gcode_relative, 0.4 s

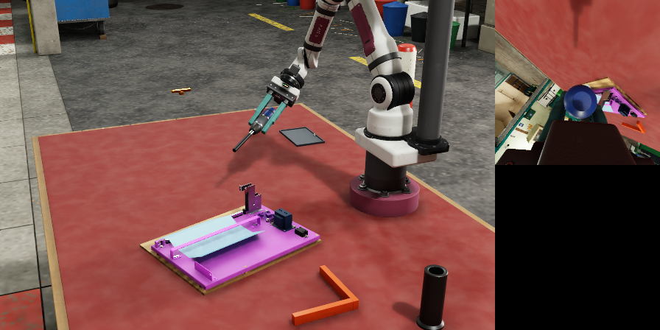R 241 -240 919, 72 34 -60, -65 63 -43, 29. Camera 795 1218 1456, -31 -87 -38, -94 34 -2

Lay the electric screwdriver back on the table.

G91 G1 X-56.4 Y-38.4 Z-44.2 A13.4 B1.5 C-23.4 S0.0
